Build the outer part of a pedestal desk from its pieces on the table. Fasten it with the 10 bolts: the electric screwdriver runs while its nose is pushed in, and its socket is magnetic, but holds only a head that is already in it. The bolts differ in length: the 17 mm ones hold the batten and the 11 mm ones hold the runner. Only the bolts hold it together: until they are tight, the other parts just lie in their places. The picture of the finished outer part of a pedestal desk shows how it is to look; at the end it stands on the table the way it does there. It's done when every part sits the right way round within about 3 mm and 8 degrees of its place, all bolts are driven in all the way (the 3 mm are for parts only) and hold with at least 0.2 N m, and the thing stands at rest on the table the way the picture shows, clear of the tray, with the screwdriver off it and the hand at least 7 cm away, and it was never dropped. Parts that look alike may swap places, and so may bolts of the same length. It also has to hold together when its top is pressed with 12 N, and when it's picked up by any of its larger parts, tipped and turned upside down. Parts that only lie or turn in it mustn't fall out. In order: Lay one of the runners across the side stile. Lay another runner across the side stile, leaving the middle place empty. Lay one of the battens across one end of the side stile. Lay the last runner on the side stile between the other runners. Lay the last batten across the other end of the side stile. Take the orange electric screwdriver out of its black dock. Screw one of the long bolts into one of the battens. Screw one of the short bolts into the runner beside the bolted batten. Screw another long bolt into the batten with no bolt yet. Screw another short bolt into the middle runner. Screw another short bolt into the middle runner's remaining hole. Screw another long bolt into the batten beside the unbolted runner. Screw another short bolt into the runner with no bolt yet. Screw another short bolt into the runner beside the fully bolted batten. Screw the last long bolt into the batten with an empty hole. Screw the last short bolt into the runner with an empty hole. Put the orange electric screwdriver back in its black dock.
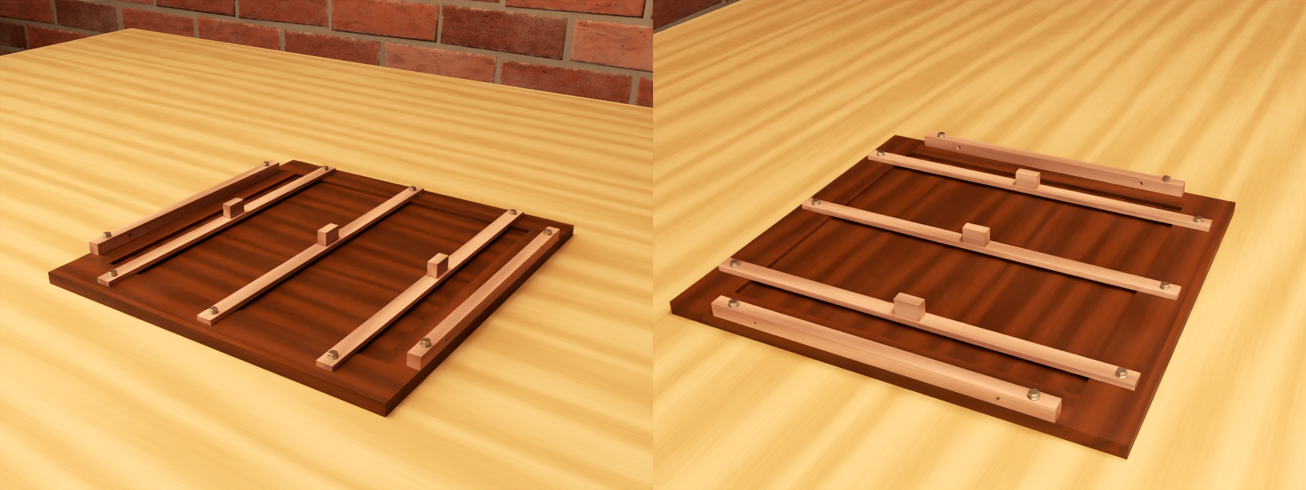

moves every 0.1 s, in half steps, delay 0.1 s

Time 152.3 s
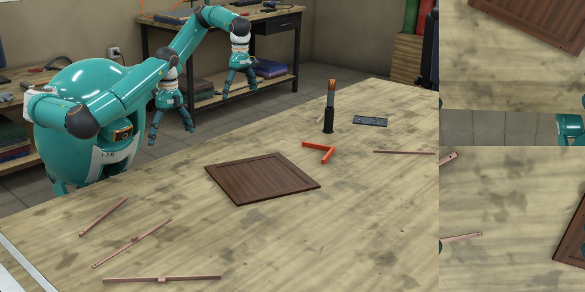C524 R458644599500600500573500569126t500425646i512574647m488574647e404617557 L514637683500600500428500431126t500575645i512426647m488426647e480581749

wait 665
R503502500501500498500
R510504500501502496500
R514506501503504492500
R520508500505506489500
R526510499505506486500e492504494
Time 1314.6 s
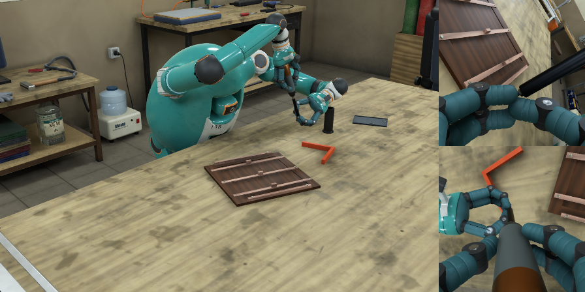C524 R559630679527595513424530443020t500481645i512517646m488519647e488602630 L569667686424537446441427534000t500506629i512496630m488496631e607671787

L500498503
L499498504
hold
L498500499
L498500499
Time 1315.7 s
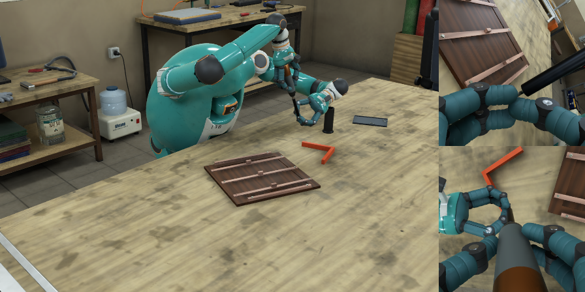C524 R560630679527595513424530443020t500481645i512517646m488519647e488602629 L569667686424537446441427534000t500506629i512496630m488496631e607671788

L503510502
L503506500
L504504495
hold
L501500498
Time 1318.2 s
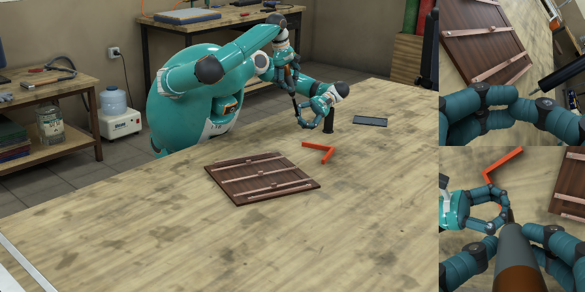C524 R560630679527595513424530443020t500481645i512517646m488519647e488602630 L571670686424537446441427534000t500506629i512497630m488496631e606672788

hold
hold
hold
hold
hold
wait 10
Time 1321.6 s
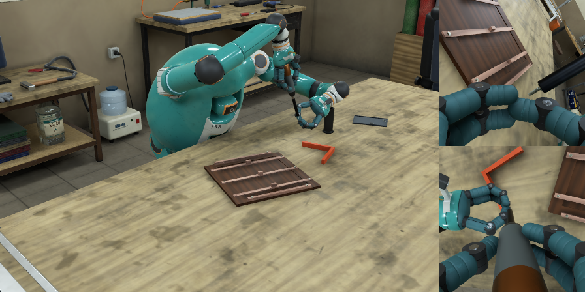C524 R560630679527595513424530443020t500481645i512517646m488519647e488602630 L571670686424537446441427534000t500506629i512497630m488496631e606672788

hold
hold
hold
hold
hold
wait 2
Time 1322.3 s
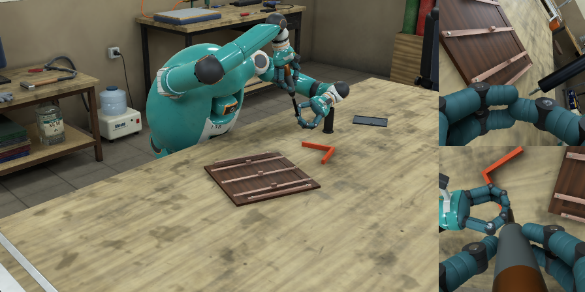C524 R560630679527595513424530443020t500481645i512517646m488519647e488602630 L571670686424537446441427534000t500506629i512497630m488496631e606672788

hold
hold
hold
hold
hold
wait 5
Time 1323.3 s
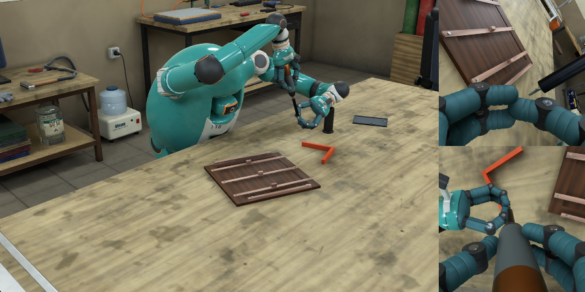C524 R560630679527595513424530443020t500481645i512517646m488519647e488602630 L571670686424537446441427534000t500506629i512497630m488496631e606672788

hold
hold
hold
hold
hold
hold
hold
hold
hold
hold
hold
hold
Rt500518493
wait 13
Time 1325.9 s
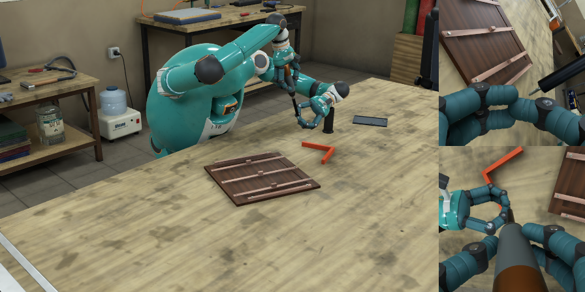C524 R560630679527595513424530443020t500481645i512517647m488519647e488602630 L571670686424537446441427534000t500506629i512497630m488496631e606672788

hold
hold
hold
hold
hold
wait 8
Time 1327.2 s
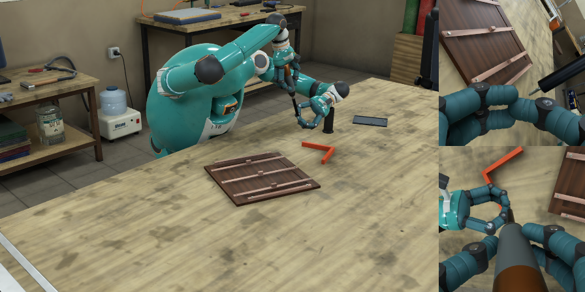C524 R560630679527595513424530443020t500481645i512517647m488519647e488602630 L571670686424537446441427534000t500506629i512497630m488496631e606672788

hold
hold
hold
hold
hold
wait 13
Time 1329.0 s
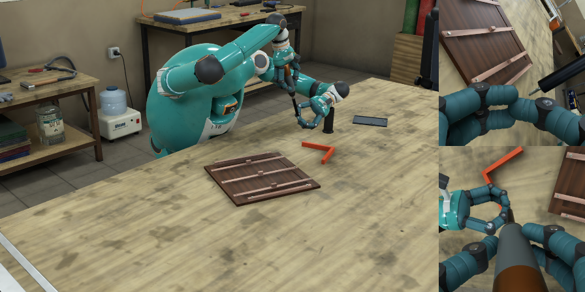C524 R560630679527595513424530443020t500481645i512517647m488519647e488602630 L571670686424537446441427534000t500506629i512497630m488496631e606672788

hold
hold
hold
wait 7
Rm500485495
hold
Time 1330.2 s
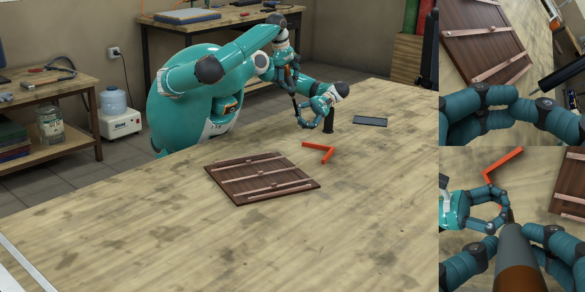C524 R560630679527595513424530443020t500481645i512517647m488519647e488602630 L571670686424537446441427534000t500506629i512497630m488496631e606672788

hold
Rm500484494
hold
hold
hold
hold
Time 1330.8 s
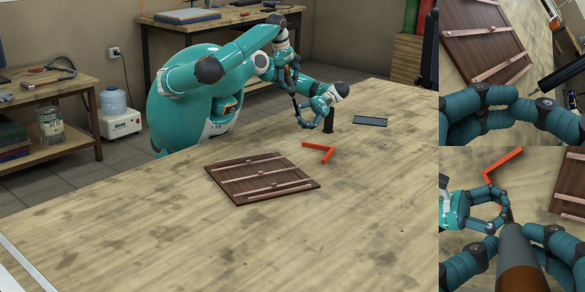C524 R560630679527595513424530443020t500482645i512518647m488520647e488602630 L571670686424537446441427534000t500506629i512497630m488496631e606672788

hold
R500496500 L506498505
R498492499 L516498512
R496490495 L528498520512492504500
R493488493 L536498529526484512500
R486488485499500502500 L539498531537478517500
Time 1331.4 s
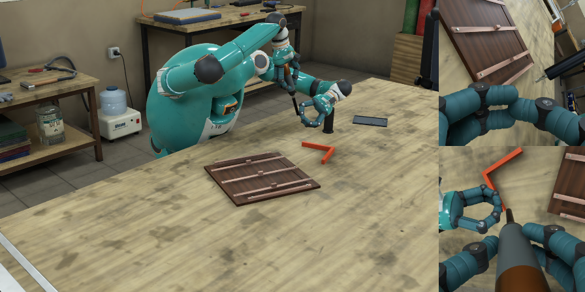C524 R559629678527595513424530443020t500482645i512518647m488520647e488602629 L575669689425538445441424527000t500506629i512497630m488496631e607670790

R482492477 L541500532546474518500e511444535
R479496468498500503500 L541502532552472520500
R474498461498500506500 L541502532551470522500
R472500457498500506500 L543504533551468522500
R471498454496500505500 L547504534549466521500
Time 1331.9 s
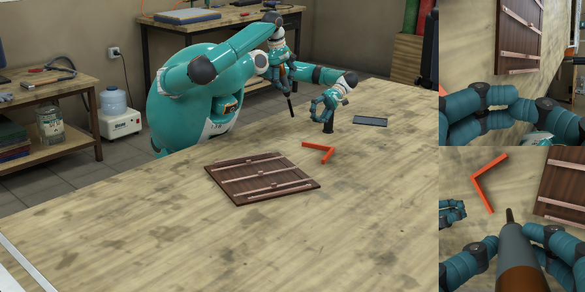C524 R553628670524596512423527442020t500482645i512517647m488520647e482602627 L587670698432549446456413476000t500506629i512497630m488496631e609657800

R470500456496500505500 L545504533546464521500
R469502458496500505500 L544502532546462521500
R468504455496500505500t500517493 L544500532546460521500
R471504452496500505500 L543498533545460520500
R472506450496500505500 L543500533545460520500
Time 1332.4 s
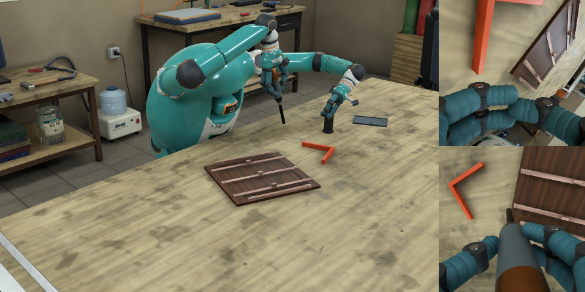C524 R545629658520598509422522442020t500482645i512517647m488520647e474604622 L599671707440560448491430430000t500506629i512497630m488496631e609643807

R474508451496500505500e465502490 L543500533545458520500
R472508453496500505500 L540500534544458517500
R473506456496500505500 L539498535543458516500
R473508456495500506500 L540500534541456518500
R473510456496500505500 L542502531543454519500
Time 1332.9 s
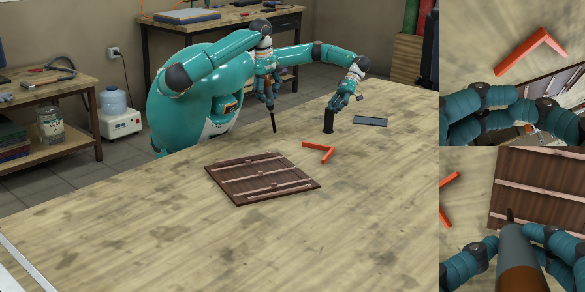C524 R537631645516599506421516441020t500481645i512517647m488520647e465605620 L611671716449572453533466412000t500506629i512497630m488496631e608632811

R471512454496500505500 L542504531541454518500
R471512454496500505500e465500497 L542504531540454517500
R473512456496500505500e463490500 L541504532540454517500
R473512456496500505500 L541506532538452515500
R473514456496500505500 L542510531536448511500
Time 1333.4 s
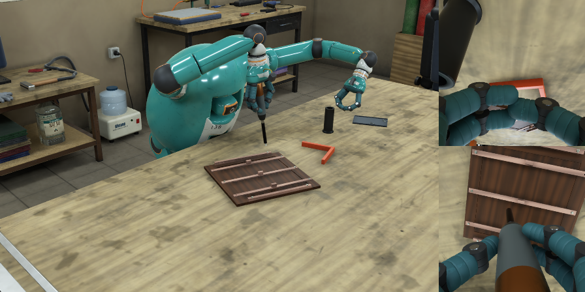C524 R529635632511599503420511441020t500481645i512517647m488520647e456606618 L623672725455580461572506430000t500506629i512497630m488496631e608628810

R475520457498500506500 L542518531533446512500
R475518457496500505500 L543516529532446511500t500501500i500499500m500500499
R475518457496502505500 L543514529530444510500t500503501i500496501m500497500
R475518457496500505500 L539514531529444508500t500505501i500494501m500495500
R473518456495500506500 L540516534527444507500m500495500
